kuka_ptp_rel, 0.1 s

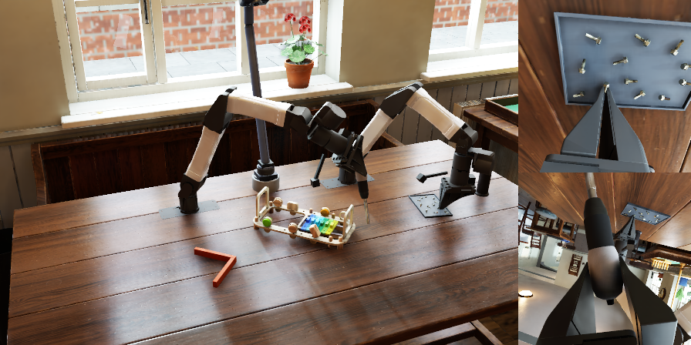R joints 52 23 76 24 71 -41, 386 157 205, 24 82 -52, -91 0 -42, 34. L joints -36 31 90 60 90 34, 365 491 15, 0 0 -100, -94 34 0, 3. Camera 1708 -642 952, -84 30 -44, 34 94 -1

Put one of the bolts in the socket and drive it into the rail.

R: GRIP(24.1)
L: GRIP(0.4)
